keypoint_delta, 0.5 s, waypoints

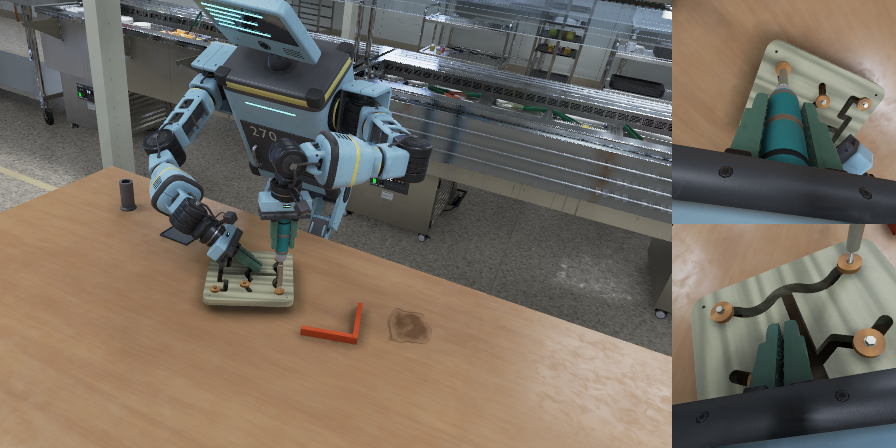R -121 784 1118, 82 57 -7, -9 0 -100, 3. L -53 653 1032, 1 100 -1, -97 0 -26, 30. Base. Camera 838, 5 50 87, 99 -11 0

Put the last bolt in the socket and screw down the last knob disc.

R500504500499501506498502497 L499504499528499508474499494 B500500500
